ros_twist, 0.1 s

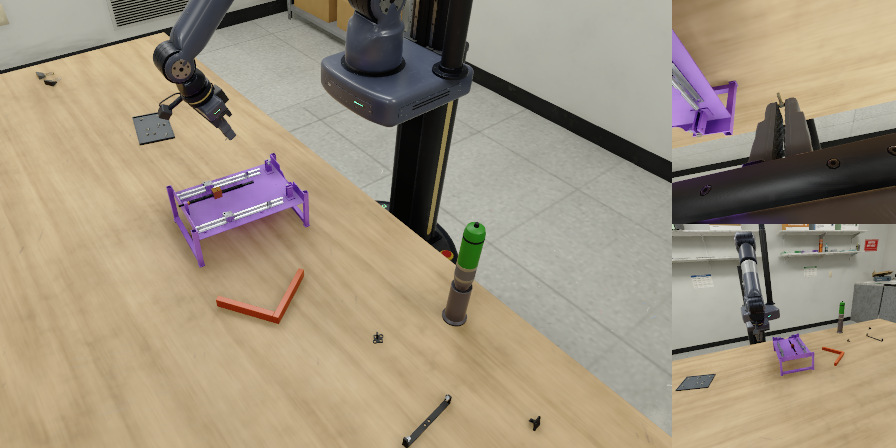R 463 -46 134, -42 2 -91, 2 -100 -2, 6. Base. Camera 936 974 842, -46 -58 -67, -79 61 1

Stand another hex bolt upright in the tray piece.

twist: {linear: {x: -0.025, y: 0.216, z: 0.025}, angular: {x: -0.03, y: 0.24, z: -0.11}}
gripper: {position: 0.000}
cmd_vel: {linear: {x: 0.000, y: 0.000}, angular: {z: 0.00}}
